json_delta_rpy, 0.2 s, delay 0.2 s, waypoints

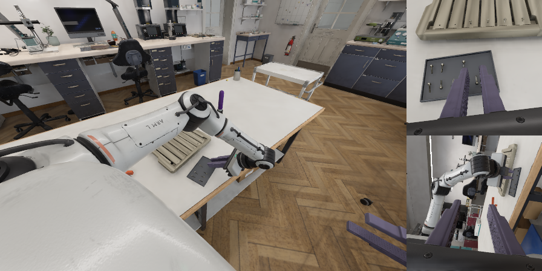R 433 -177 980, 0 100 0, 1 0 -100, 46. L 472 264 804, -9 76 -64, 99 12 0, 18. Base. Head 38 42. Camera 135 52 1338, 58 46 -67, 62 -78 0

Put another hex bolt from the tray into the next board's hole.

{"right": {"position": {"x": 0.0, "y": 0.1, "z": -0.1}, "rotation": {"roll": 0.0, "pitch": 0.4, "yaw": 0.8}}, "left": {"position": {"x": 0.3, "y": -0.5, "z": -3.8}, "rotation": {"roll": -0.9, "pitch": -0.1, "yaw": -0.2}}, "head": {"pan": 0.2, "tilt": 0.0}}
